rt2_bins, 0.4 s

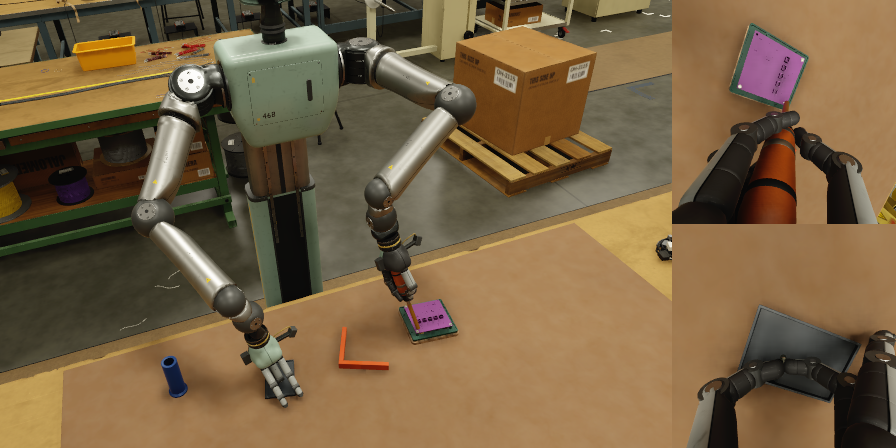R 529 -203 3, 2 18 -98, 98 20 6, 0, tips 0 -9 127, 23 97 134, 0 7 130, -23 99 132. L 516 173 155, 24 19 -95, 94 19 28, 22, tips 0 18 145, 23 7 143, 0 -22 147, -23 7 142. Base. Camera 1501 -323 1190, -77 25 -59, 34 94 -5

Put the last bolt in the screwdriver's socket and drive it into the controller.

0 128 128 131 128 128 128 255 128 132 126 128 124 131 128 122 125 128 122 132 128 128 128 128 128 128 241 128 128 128 128 129 127 128 128 128 128 128 128 128 128 128
